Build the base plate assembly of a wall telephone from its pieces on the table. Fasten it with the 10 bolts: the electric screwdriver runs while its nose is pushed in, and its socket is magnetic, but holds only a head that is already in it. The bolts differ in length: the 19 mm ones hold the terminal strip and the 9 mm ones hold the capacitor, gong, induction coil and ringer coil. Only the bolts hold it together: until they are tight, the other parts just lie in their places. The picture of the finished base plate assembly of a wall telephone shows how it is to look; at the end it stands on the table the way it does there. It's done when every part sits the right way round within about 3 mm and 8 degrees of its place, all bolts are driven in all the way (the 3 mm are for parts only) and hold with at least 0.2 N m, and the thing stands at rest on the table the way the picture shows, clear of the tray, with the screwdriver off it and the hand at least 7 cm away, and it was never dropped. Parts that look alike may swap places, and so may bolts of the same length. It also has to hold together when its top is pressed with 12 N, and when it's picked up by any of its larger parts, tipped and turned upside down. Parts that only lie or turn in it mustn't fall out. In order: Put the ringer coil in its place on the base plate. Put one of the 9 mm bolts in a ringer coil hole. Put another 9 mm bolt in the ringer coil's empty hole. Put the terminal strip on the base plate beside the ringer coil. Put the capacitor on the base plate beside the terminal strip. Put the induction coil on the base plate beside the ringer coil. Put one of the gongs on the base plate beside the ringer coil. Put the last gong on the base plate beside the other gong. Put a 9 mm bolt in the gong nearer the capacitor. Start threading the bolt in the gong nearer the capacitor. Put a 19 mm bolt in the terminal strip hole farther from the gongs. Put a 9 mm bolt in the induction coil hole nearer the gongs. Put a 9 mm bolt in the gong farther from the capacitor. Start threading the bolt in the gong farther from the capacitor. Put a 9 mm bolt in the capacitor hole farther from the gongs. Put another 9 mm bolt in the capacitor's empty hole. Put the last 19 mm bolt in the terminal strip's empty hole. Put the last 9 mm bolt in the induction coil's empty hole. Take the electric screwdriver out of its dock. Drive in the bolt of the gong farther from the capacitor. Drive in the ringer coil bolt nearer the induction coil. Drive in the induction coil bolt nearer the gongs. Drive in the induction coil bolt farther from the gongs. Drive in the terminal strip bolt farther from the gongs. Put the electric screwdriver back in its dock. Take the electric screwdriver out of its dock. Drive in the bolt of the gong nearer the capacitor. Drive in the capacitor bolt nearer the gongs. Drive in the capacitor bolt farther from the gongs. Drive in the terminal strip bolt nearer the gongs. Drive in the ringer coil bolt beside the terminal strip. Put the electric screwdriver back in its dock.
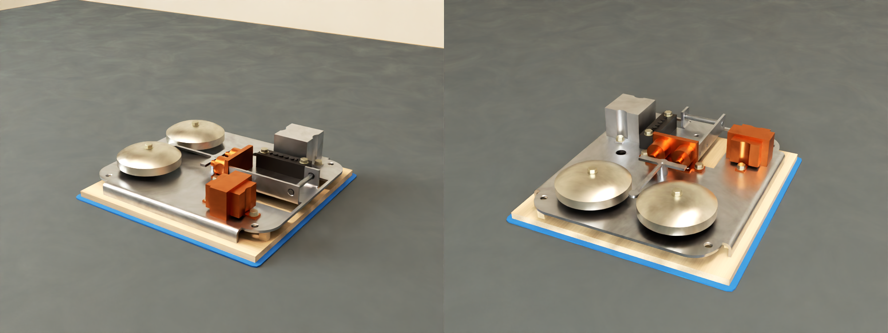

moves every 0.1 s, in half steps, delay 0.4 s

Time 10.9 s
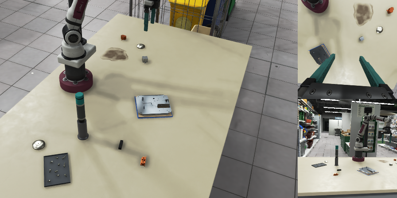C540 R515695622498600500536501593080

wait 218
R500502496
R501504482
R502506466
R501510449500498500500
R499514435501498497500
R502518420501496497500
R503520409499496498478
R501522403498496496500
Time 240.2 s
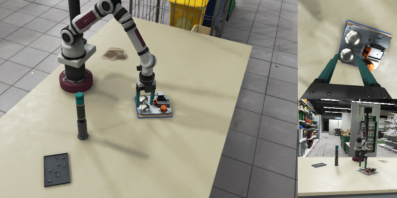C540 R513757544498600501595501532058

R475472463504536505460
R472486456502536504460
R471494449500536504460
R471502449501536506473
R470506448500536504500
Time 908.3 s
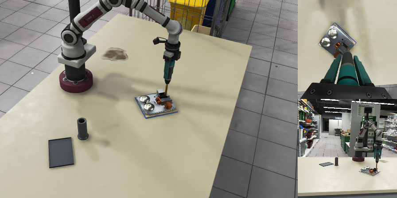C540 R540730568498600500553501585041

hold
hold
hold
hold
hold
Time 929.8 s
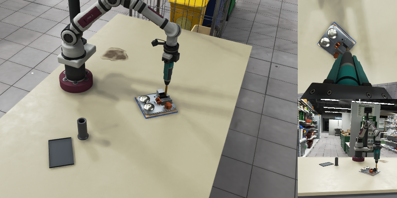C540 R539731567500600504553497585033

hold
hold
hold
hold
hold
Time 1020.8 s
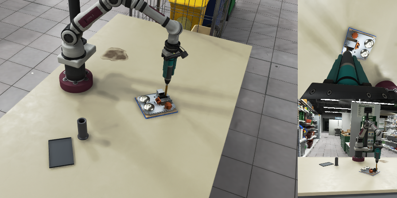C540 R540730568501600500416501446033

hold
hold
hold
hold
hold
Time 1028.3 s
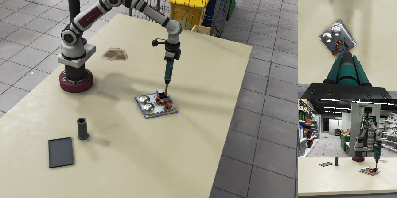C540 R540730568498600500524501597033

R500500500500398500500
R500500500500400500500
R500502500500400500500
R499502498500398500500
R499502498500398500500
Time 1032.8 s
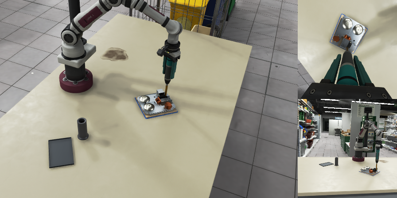C540 R540730568500600499439501579040

R498500501500602500500
R500500500500602500500
R500502500500602500500
R498502501500602500500
R497502499500602500500
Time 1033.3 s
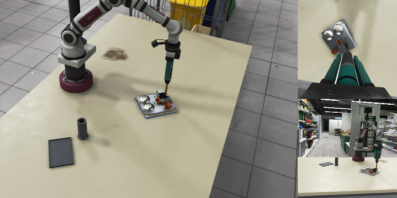C540 R540730568498600499532501595040

R499502498500602500500
R500500500500602500500
R500500500500602500500
R500500500500602500500
R500500500500600500500
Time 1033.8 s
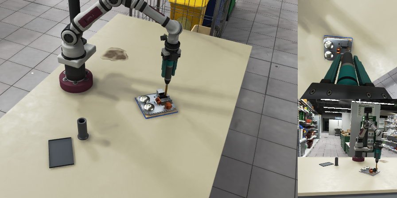C540 R539730568498600501596502526040

R499500498500602500500
R499500498500602500500
R500500500500602500500
R500500500498602501500
R500502500498600501500
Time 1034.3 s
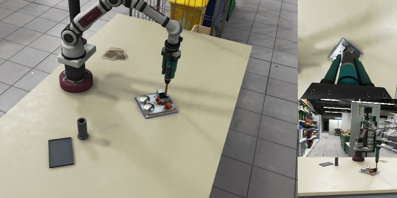C540 R539730568499600502576502435040

R500502500499574498500
R500500500499534498500
hold
hold
hold
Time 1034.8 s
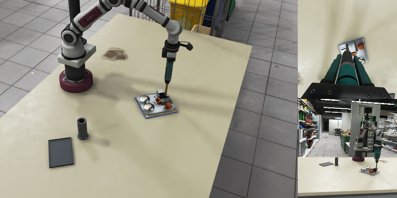C540 R539730568500600502492502400040

hold
hold
R500500500500500500460
hold
hold
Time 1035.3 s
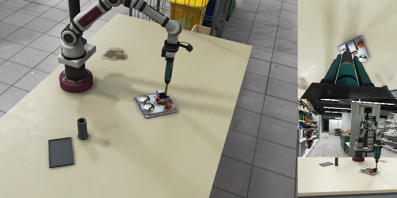C540 R539730568501600501484501401040

hold
hold
hold
hold
hold
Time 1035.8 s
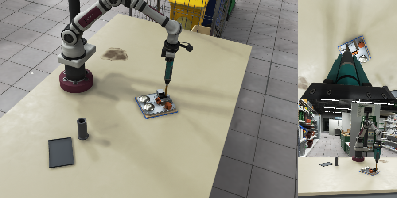C540 R539730568501600502484502401033

hold
hold
hold
R502502499498480501500
R502502499498440501500
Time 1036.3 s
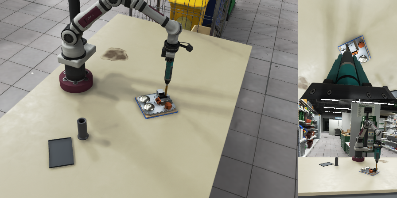C540 R539730568501600502484502401033

R500502500500410500500
R499500498500398500500
R500500500500398500500
R500500500500398500500
R500500500500398500500
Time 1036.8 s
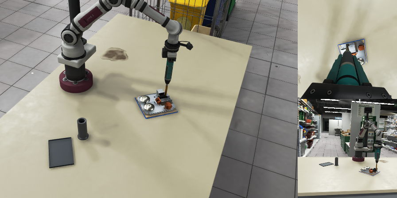C540 R539730568500600502514502401033

R500500500500398500500
R500500500500400500500
R500500500500400500500
R500500500501398502500
R500502500501398502500
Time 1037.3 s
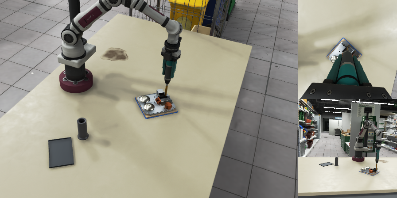C540 R539730568499600502590501457033

R498502501500398500500
R498500501500398500500
R498500501499400503500
R500502500499400503500
R498502501499398503500
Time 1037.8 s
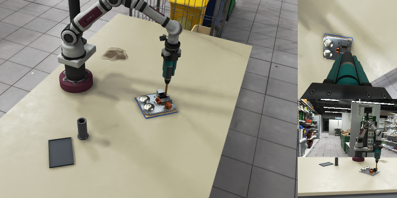C540 R540730568499600501587501550033

R497502499500398500500
R497502499500398500500
R499502498499400503500
R499502498498398501500
R497502499498398501500
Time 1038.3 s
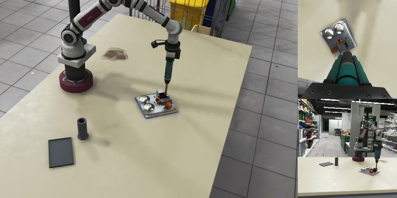C540 R540730568499600499507501600033

R497502499498398501500
R499502498498398501500
R499502498498400501500
R500502500498400501500
R500502500498398501500
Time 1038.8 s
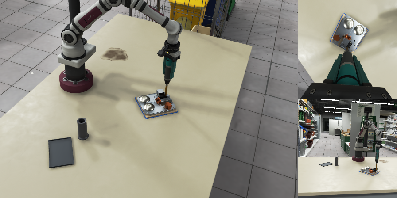C540 R540730568501600500422501562033

R499504498498398501500
R499504498500418500500
R501502497500458500500
hold
hold
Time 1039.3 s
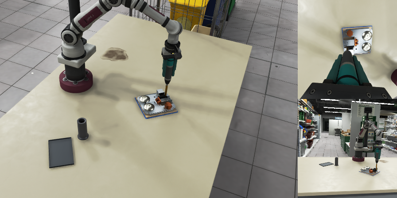C540 R540730569501600500405501470033

hold
hold
hold
hold
hold
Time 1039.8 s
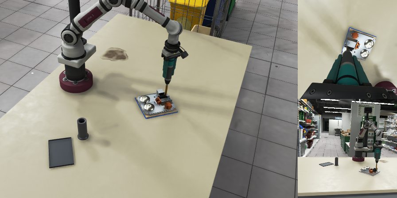C540 R540730568501600501417501444033

hold
hold
hold
hold
R499502498497502499515
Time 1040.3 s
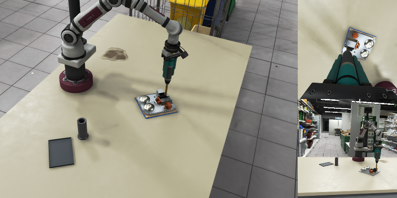C540 R540730568501600501417501444033

R499502498497502499507
hold
hold
hold
hold
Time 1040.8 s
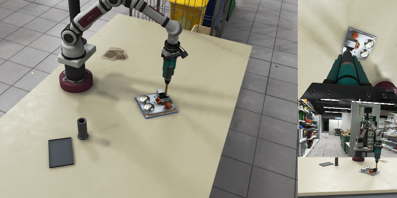C540 R540730568501600500417501445040

hold
hold
hold
hold
R500502500500532500500
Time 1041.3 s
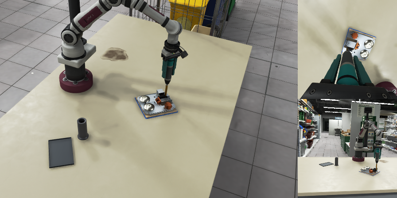C540 R540730568501600500417501445040

R500502500500574500500
R500502500500596500500
R501502502500604500500
R501502502500604500500
R500500500500604500500
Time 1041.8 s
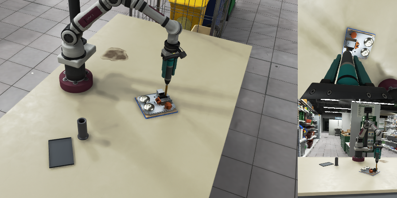C540 R540730568501600499409501459040

R499500498500604500500
R499500498500604500500
R500500500500602500500
R500500500500602500500
R500500500500602500500
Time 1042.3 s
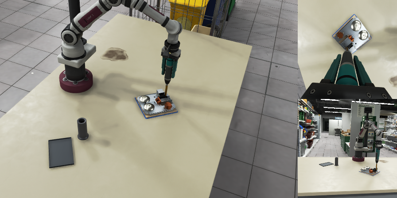C540 R540730568500600498415501552040

R500500500500602500500
R502500499500602500500
R502500499502600499500
R500500500502600499500
R500500500500602500500
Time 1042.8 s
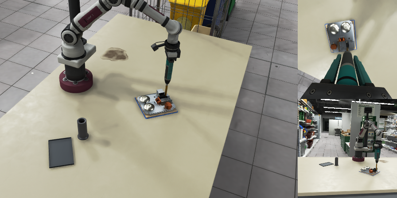C540 R540730568499600499495501600040

R501500502500602500500
R501500502500600500500
R501500502500602500500
R500500500500602500500
R500500500500602500500
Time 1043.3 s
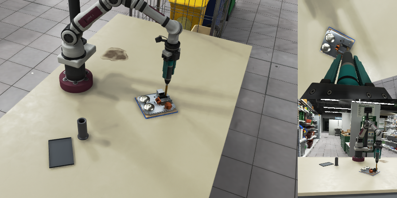C540 R540730568498600500580501560040

R502500499500602500500
R502500499500600500500
R500502500500600500500
R500502500500602500500
R500500500500602500500
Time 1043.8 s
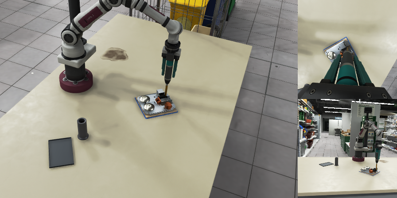C540 R540730568499600502595502468040

R498500501500602500500
R497500499500600500500
R499500498498570501500
R500500500498528501500
hold
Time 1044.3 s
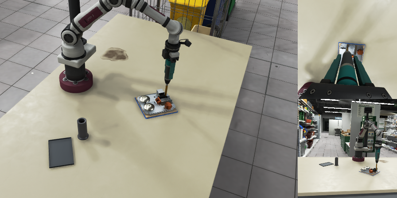C540 R540730568500600502536502407040

hold
hold
hold
hold
R500500500500500500460
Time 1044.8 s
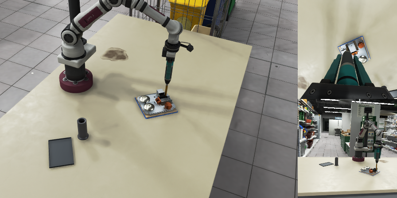C540 R540730568500600501486501401040

hold
hold
hold
hold
hold
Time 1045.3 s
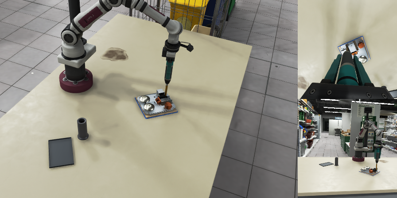C540 R540730568500600501486501401039

hold
hold
hold
hold
hold
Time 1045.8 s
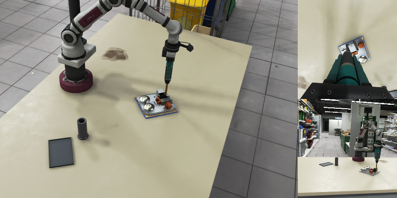C540 R540730568501600501486501401033

R500500500500482500500
R500502500500440500500
R500502500500410500500
R500500500500400500500
R500500500500400500500
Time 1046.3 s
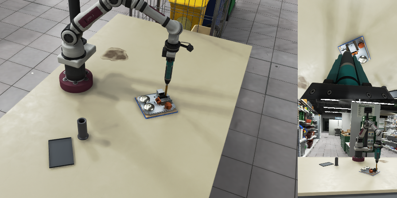C540 R540730568500600501488501401033

R500500500502400499500
R499500498502398499500
R500500500500398500500
R500500500500400500500
R500500500501400502500
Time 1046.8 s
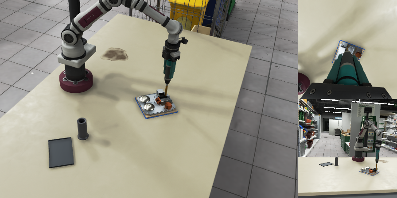C540 R539730568500600502568501426033

R500500500501398502500
R500502500500398500500
R498502501500400500500
R498502501501400502500
R500502500501398502500
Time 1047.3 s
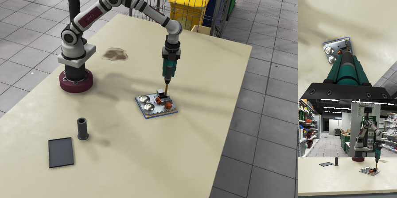C540 R540730568498600501599501514033

R498502501501398502500
R498502501501400502500
R498502501499400503500
R498502501499398503500
R500502500501398502500
